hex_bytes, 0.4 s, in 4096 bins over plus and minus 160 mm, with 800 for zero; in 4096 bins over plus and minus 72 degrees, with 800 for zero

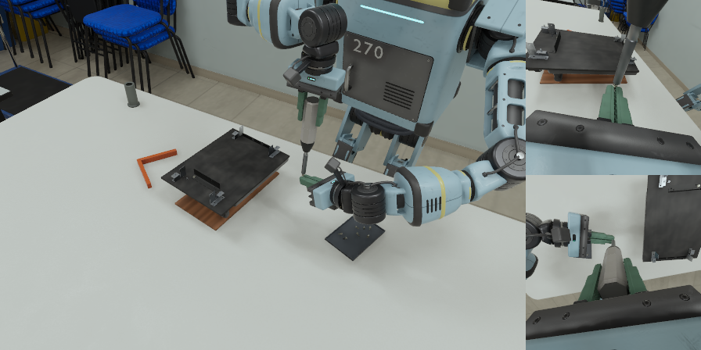R 121 480 733, 0 100 0, -87 0 48, 34. L 129 667 724, -55 38 75, 81 0 59, 2. Base. Camera 826, 2 67 74, 100 -3 0

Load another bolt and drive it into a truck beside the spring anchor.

800800800800800800FDA81B8067EF800800800FFF800800800
